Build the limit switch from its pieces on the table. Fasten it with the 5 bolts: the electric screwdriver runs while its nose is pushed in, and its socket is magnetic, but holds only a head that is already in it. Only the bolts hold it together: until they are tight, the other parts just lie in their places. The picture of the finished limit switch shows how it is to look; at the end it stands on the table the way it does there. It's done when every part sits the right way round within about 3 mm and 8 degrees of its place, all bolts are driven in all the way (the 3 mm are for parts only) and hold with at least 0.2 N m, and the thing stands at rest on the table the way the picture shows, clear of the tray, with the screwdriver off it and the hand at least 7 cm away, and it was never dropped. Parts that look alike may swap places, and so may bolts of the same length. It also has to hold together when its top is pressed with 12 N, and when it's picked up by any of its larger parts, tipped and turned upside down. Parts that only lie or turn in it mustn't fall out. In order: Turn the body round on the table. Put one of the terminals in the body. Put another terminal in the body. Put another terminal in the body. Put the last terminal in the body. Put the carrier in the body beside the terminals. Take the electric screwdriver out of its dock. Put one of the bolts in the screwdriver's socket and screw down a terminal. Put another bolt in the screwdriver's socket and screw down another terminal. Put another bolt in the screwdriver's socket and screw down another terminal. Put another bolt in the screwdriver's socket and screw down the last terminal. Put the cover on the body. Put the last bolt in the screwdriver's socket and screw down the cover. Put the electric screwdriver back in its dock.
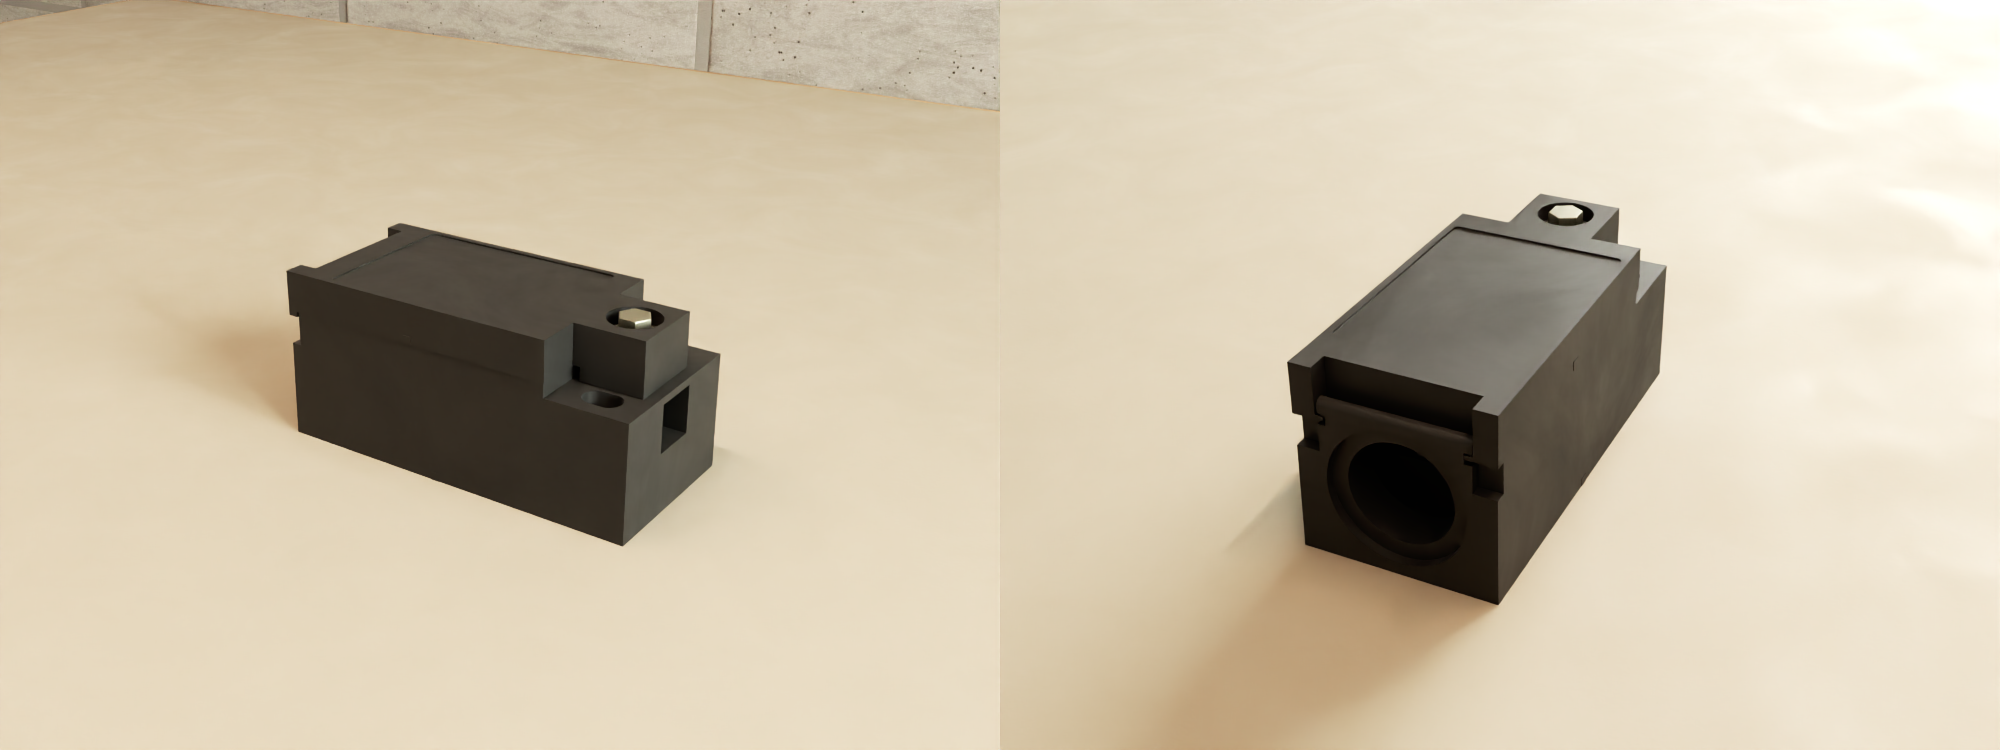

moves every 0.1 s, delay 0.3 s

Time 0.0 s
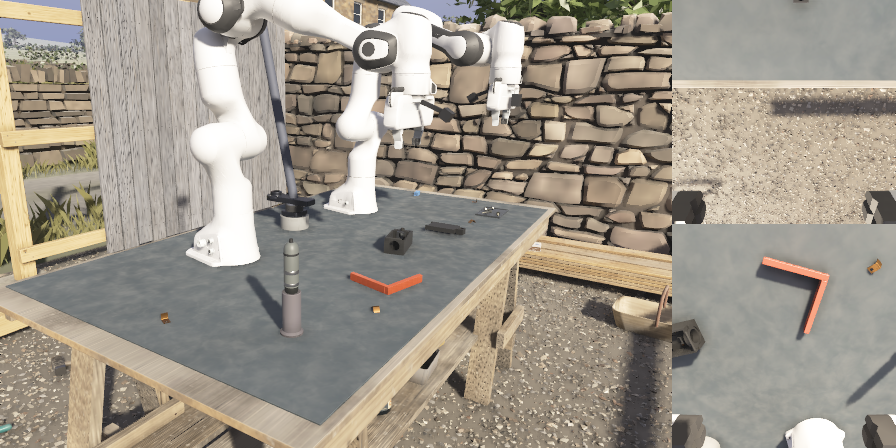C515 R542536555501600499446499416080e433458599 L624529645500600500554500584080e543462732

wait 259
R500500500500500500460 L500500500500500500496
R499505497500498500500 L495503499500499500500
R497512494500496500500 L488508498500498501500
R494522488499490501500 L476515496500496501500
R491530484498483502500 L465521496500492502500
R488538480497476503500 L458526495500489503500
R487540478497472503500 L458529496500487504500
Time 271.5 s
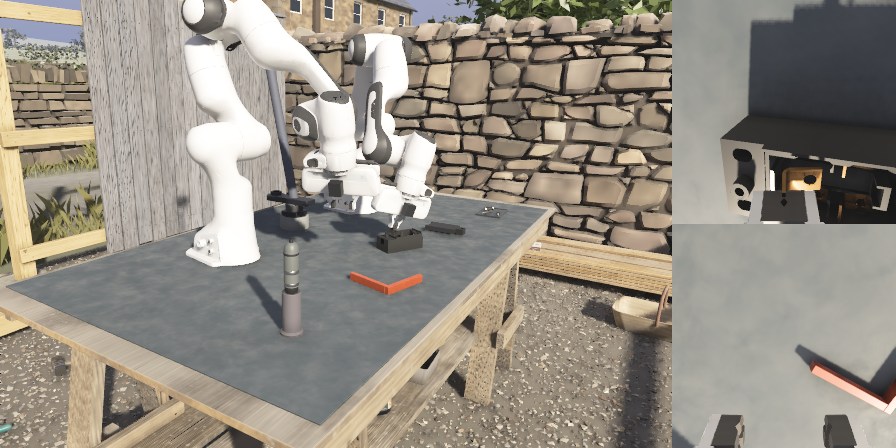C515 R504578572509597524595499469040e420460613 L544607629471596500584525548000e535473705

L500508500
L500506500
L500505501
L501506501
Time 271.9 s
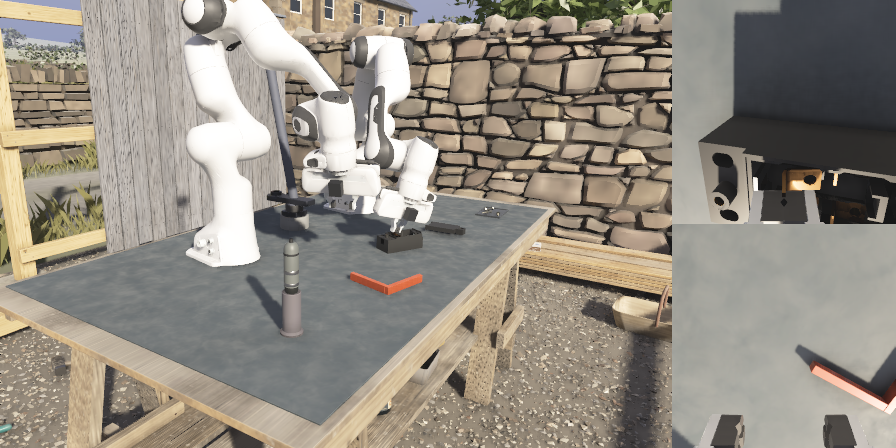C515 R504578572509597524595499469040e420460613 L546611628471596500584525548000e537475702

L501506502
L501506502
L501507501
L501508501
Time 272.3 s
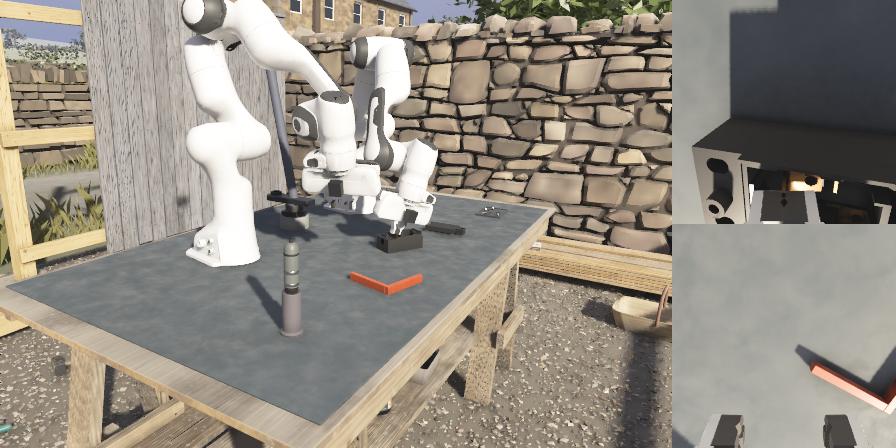C515 R504578572509597524595499469040e420460613 L546612628472596500584525548000e537476701

L501509501
hold
L502509502
L502508502
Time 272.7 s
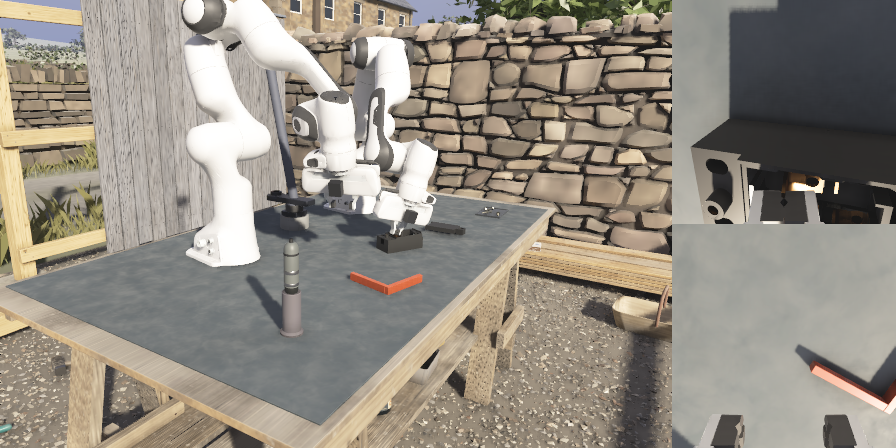C515 R504578572509597524595499469040e420460613 L546612628472596500584525548000e537476701

hold
hold
hold
hold
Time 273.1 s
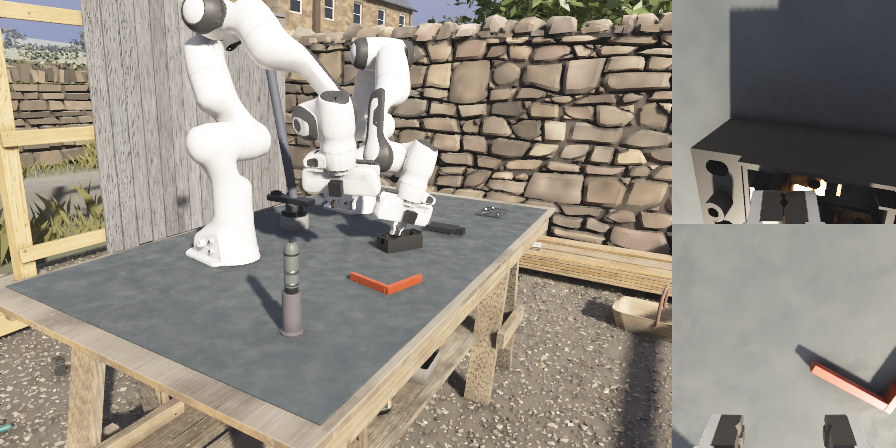C515 R504578572509597524595499469040e420460613 L545612628472596500584525548001e537476701

hold
hold
hold
hold
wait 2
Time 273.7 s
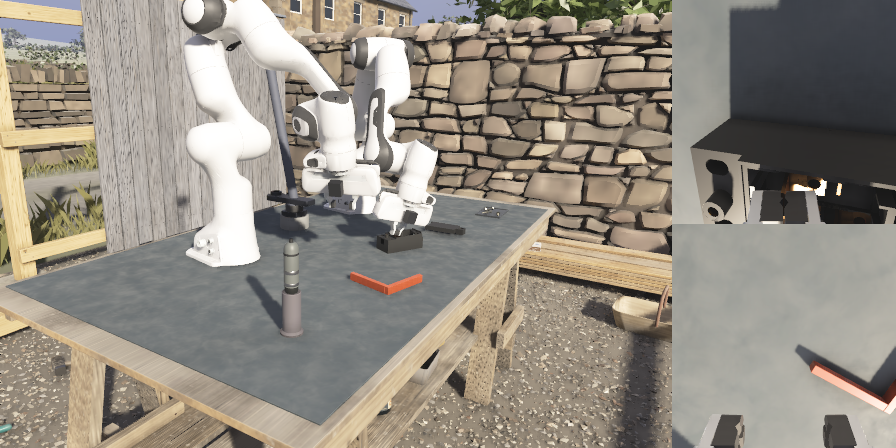C515 R504578572509597524595499469040e420460613 L545612628472596500584525548001e537476701

hold
hold
hold
hold
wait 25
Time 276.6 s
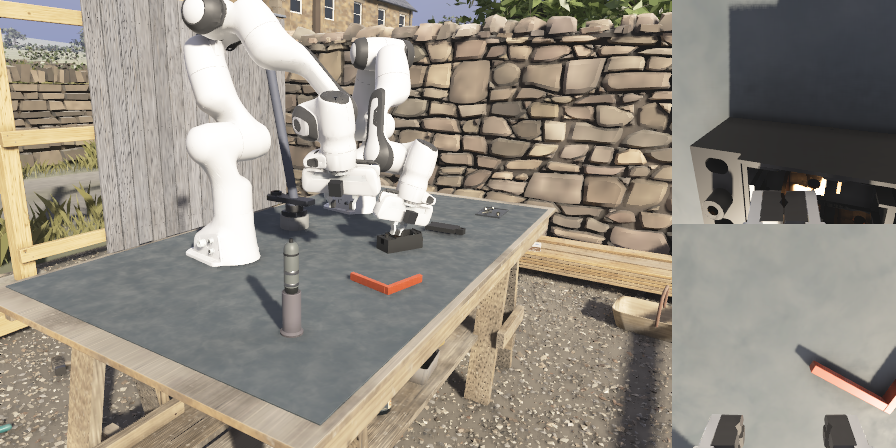C515 R504578572509597524595499469040e420460613 L546612628472596500584525548001e537476701

hold
hold
hold
hold
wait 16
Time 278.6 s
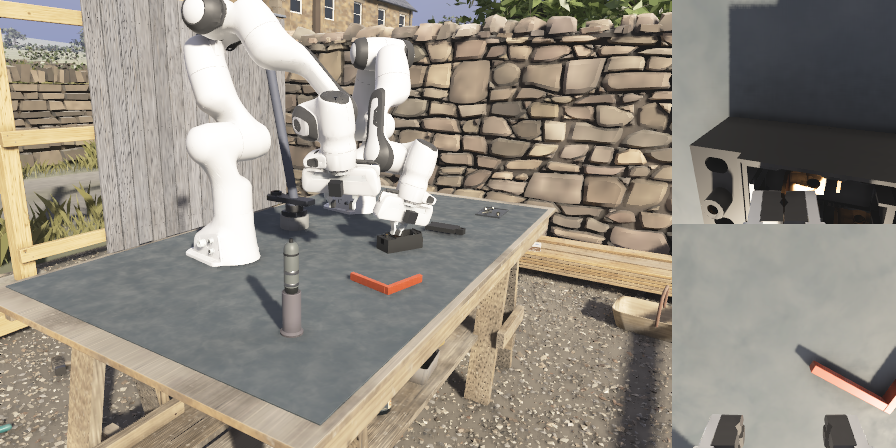C515 R504578572509597524595499469040e420460613 L546612628472596500584525548001e537476701

hold
hold
hold
hold
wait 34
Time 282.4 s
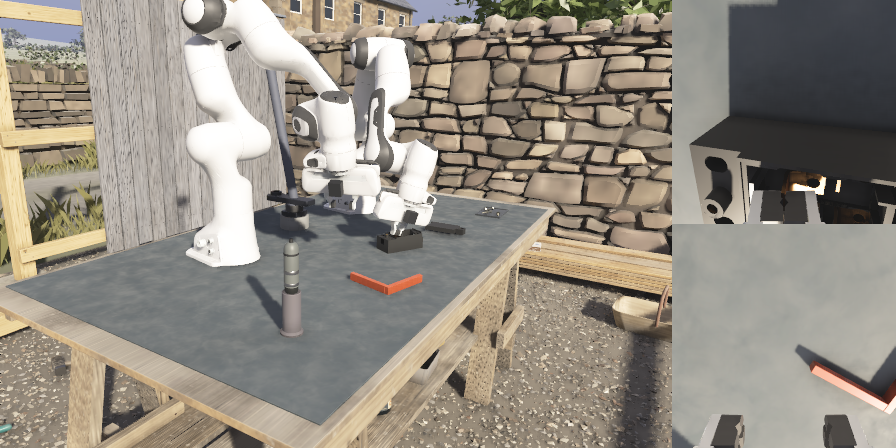C515 R504578572509597524595499469040e420460613 L546612628472596500584525548001e537476701

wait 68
L501507503
L501504502
L501501502
L500499502
L499497501
L499496501
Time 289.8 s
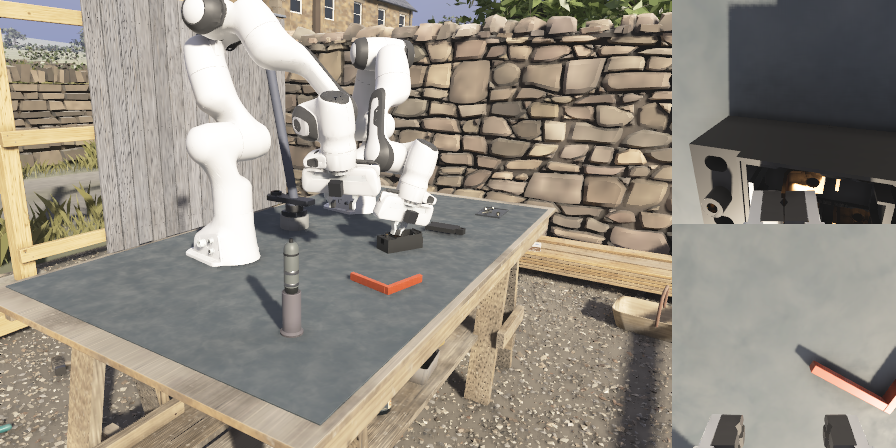C515 R504578572509597524595499469040e420460613 L546612628472596500584525548000e537476701

L500495499
hold
hold
hold
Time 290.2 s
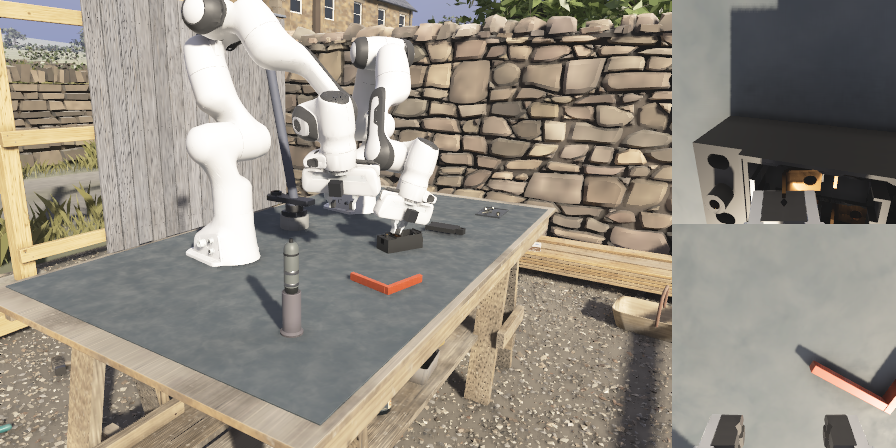C515 R504578572509597524595499469040e420460613 L546611628471596500584525548000e537475702

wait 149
L499500501
L498500501500501500500
L498501501
L498502501501501499500
L499502502501501499500
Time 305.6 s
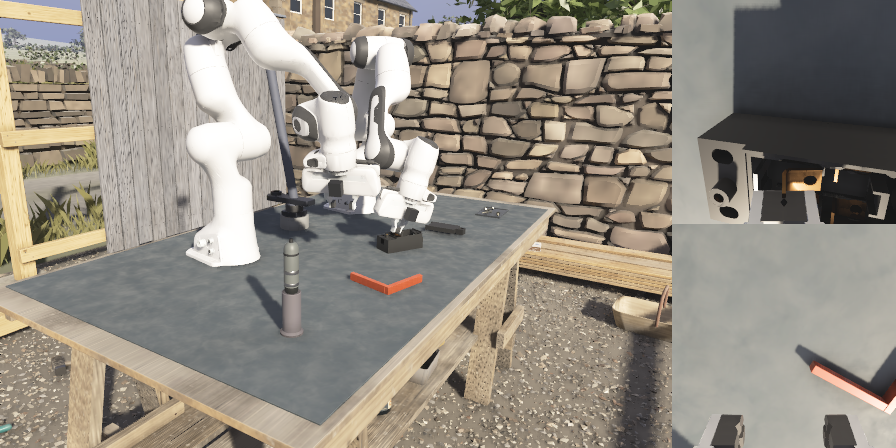C515 R504578572509597524595499469040e420460613 L546610628471596500584525548000e537475702

hold
L500501501
hold
hold
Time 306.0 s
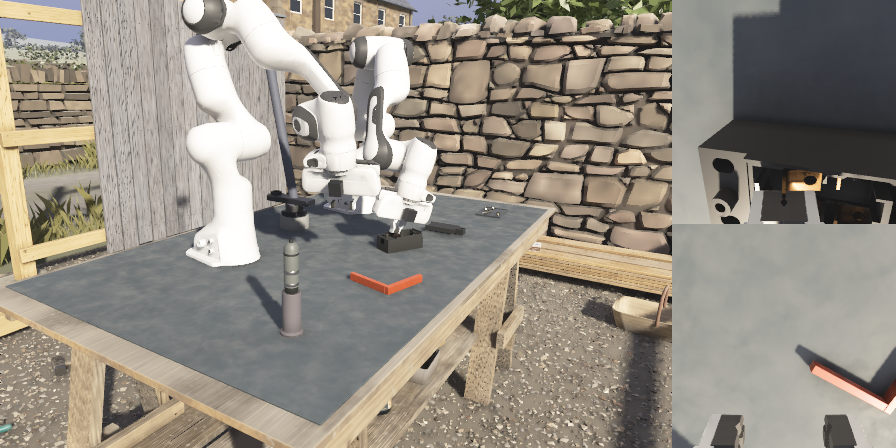C515 R504578572509597524595499469040e420460613 L545611628472596501585524547000e536475702

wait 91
L499500499
hold
hold
hold
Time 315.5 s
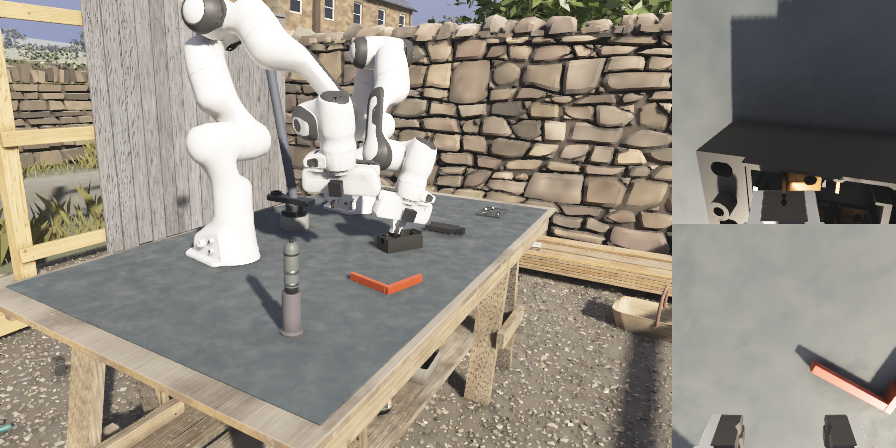C515 R504578572509597524595499469040e420460613 L545611629472596501585524547000e536475702

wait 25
L500501500
hold
L499502500
L500502499
L500503500
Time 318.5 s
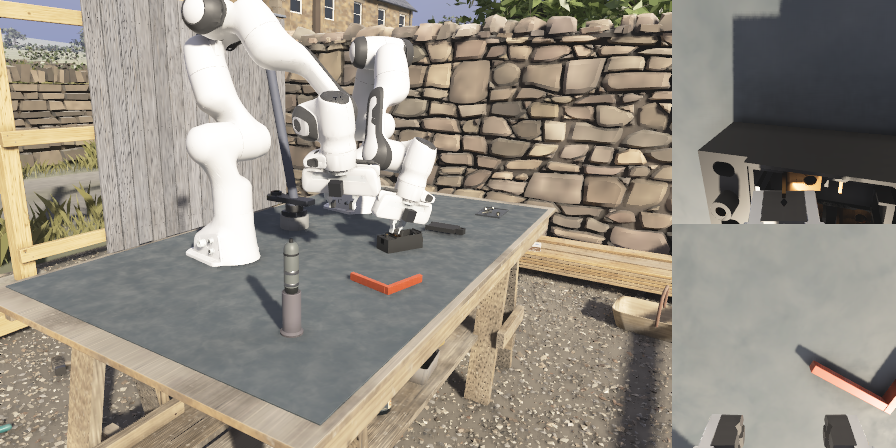C515 R504578572509597524595499469040e420460613 L545611628472596501585524547000e536475702

L501503500
L500503501
L500502501
L500502501
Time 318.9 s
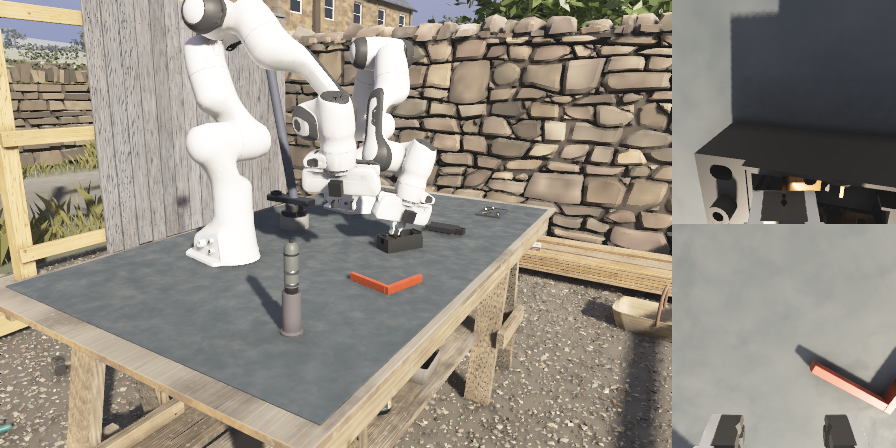C515 R504578572509597524595499469040e420460613 L545612628472596501585524547000e537476701

hold
L500502501
L500502500
L500503500
